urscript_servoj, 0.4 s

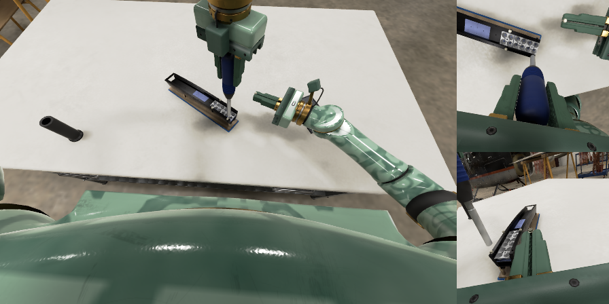R joints 31 44 -44 109 -66 24 -82, 501 -66 110, 43 90 -7, 90 -43 0, 2. L joints 116 17 -92 102 139 -109 90, 448 20 232, 0 0 -100, -50 -86 0, 32. Torso joints 242. Base. Camera 164 4 489, 36 2 -93, 7 -100 0
servoj([0.5465, 0.7654, -0.7745, 1.9099, -1.1537, 0.4146, -1.4360]) # right
rq_move(251) # right
servoj([2.0318, 0.2952, -1.5984, 1.7797, 2.4226, -1.9006, 1.5670]) # left
rq_move(180) # left
set_torso([0.242])
set_base([0.000, 0.000, 0.0000])

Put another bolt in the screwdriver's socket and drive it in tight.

servoj([0.5458, 0.7648, -0.7745, 1.9088, -1.1536, 0.4149, -1.4367]) # right
rq_move(255) # right
servoj([2.0970, 0.0952, -1.5847, 1.4297, 2.5345, -1.9919, 1.4754]) # left
rq_move(254) # left
